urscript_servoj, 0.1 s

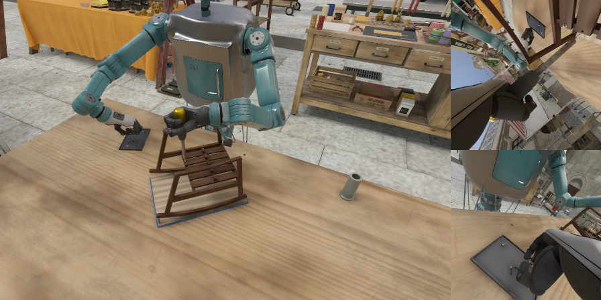R joints 76 24 -65 60 103 -97 -84, 507 -143 33, -18 -5 -98, -51 86 5, 0, tips 17 36 106, 19 58 108, 6 44 75. L joints 49 28 -8 93 93 -58 -134, 663 184 272, 93 -35 -5, 35 94 2, 0, tips 36 -63 103, 20 -36 70, 5 -35 69. Torso joints 216. Base. Camera 1086 590 678, -68 -34 -65, -46 89 1
servoj([1.3186, 0.4168, -1.1407, 1.0527, 1.7969, -1.6866, -1.4699]) # right
rq_move(254) # right
set_thumb([0.017, 0.036, 0.106]) # right
set_index([0.019, 0.058, 0.108]) # right
set_middle([0.006, 0.044, 0.075]) # right
servoj([0.8570, 0.4888, -0.1440, 1.6262, 1.6306, -1.0159, -2.3322]) # left
rq_move(255) # left
set_thumb([0.036, -0.063, 0.103]) # left
set_index([0.020, -0.036, 0.070]) # left
set_middle([0.005, -0.035, 0.069]) # left
set_torso([0.216])
set_base([0.000, 0.000, 0.0000])

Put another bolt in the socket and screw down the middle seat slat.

servoj([1.3148, 0.4154, -1.1407, 1.0527, 1.7954, -1.6830, -1.4716]) # right
rq_move(253) # right
set_index([0.018, 0.058, 0.108]) # right
servoj([0.8587, 0.4906, -0.1459, 1.6244, 1.6293, -1.0176, -2.3266]) # left
set_thumb([0.034, -0.065, 0.102]) # left
set_index([0.022, -0.047, 0.056]) # left
set_middle([0.006, -0.046, 0.058]) # left
